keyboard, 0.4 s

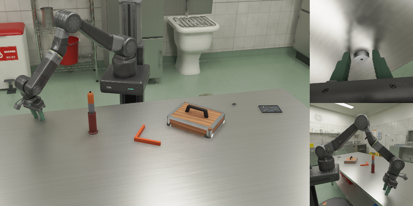R -592 986 1684, 13 97 22, -88 0 48, 37. Base. Camera 1005, 1 47 88, 100 -1 0

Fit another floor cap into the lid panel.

> x6
